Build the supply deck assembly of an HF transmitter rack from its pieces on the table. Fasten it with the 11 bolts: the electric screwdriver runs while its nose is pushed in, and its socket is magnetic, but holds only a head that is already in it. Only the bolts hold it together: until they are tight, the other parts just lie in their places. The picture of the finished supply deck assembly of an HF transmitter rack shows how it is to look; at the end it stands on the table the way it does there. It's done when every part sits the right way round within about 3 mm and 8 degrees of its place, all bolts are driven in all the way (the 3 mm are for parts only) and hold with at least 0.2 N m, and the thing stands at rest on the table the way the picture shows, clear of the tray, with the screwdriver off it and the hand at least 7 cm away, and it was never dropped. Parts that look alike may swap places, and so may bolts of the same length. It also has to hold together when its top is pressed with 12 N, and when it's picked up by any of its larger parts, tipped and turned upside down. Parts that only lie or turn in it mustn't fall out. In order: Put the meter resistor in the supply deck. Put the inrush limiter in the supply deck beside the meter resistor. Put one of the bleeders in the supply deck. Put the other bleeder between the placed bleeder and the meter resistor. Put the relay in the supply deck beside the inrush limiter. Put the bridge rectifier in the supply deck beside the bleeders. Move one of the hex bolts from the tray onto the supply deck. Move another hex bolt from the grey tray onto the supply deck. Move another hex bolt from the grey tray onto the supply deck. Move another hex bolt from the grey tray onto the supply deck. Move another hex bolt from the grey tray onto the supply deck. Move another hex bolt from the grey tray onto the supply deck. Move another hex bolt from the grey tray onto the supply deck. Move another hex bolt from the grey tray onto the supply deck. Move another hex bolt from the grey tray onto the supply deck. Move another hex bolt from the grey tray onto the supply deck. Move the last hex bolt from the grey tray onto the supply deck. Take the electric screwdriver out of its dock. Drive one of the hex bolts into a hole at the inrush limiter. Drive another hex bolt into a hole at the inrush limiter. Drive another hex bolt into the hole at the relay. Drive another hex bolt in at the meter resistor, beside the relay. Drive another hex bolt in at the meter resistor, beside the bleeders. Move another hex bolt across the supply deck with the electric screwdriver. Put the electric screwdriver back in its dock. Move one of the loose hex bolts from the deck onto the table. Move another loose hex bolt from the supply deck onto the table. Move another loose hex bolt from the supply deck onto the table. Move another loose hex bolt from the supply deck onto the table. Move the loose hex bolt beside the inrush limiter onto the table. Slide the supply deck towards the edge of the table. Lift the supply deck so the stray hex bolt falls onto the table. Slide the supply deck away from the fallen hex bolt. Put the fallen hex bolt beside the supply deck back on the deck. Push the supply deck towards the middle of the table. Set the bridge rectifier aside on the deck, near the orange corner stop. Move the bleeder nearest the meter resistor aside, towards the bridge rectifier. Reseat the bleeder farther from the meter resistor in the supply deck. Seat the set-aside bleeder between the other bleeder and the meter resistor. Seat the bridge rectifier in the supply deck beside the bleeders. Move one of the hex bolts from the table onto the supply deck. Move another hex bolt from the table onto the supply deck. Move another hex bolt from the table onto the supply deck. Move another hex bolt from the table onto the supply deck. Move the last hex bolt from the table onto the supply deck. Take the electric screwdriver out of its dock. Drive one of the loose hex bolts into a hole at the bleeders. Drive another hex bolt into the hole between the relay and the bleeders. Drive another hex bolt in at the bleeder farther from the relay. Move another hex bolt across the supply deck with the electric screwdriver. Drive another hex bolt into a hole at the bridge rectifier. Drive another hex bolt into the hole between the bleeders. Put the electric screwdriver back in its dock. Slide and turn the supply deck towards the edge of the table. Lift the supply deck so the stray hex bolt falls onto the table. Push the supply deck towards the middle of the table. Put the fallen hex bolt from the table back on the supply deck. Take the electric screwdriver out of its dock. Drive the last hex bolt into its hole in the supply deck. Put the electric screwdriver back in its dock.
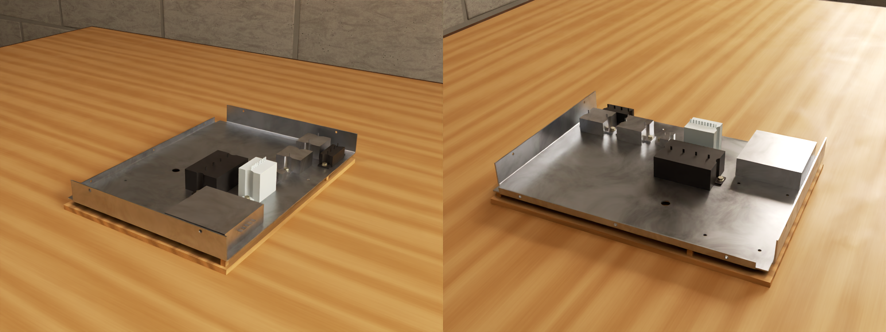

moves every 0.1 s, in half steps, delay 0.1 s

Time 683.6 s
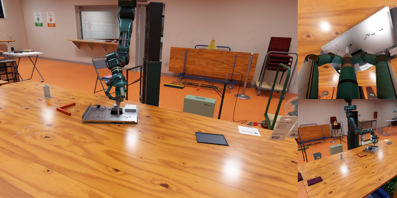C520 R462596499500600499447501585024t500480636i519511636m484509636e457547580

Ri485483484m510484488
Ri485483484m510484488
Ri485483485m510484489
R496500501500500497500i485483484m510484488
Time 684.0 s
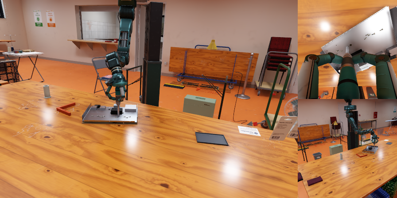C520 R462596499500600499447501585024t500480636i519511636m484509636e457547580

R490502500501500494500i485483485m510484489
R487500500501500492500i485483484m510484488
R489500499501500492500i485483484m510484488
R487500497501500492500i485483484m510484488
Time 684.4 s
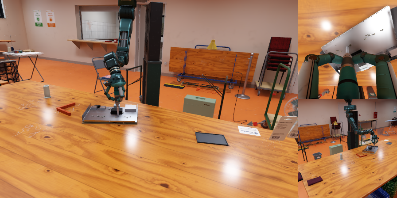C520 R461596499504600499447503585024t500480636i519511636m484509636e456546579

R486498499501500492500i485483484m510484488
R486500502500500490500i485483484m510484488
R484502500500500490500i485483485m510484489
R484502500500500490500i485483484m510484488
